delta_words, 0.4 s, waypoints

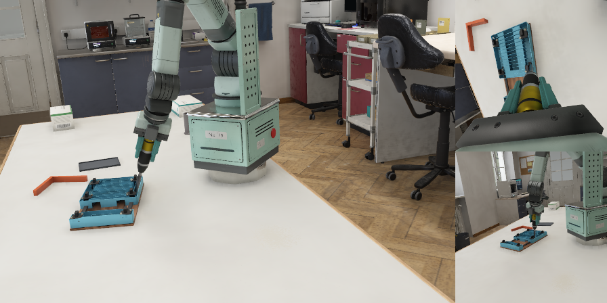R -261 425 1377, -35 90 24, 94 34 10, 34. Camera 1347, -2 30 95, 100 6 0

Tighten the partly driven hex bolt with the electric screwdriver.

R left 1 up 2 away 1 tipright 1 close 33
